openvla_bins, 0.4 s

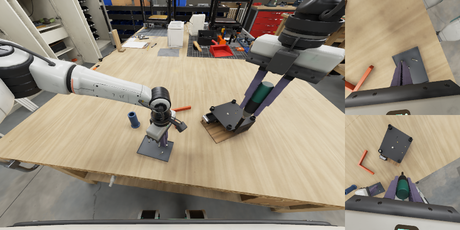R 229 -22 334, 0 67 75, 67 56 -50, 30. L -39 130 531, -1 67 74, -49 64 -59, 3. Base. Head 0 48. Camera 500, 0 -67 -74

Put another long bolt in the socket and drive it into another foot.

128 128 128 128 128 128 0 140 104 101 122 140 114 0 128 128 128 128 128
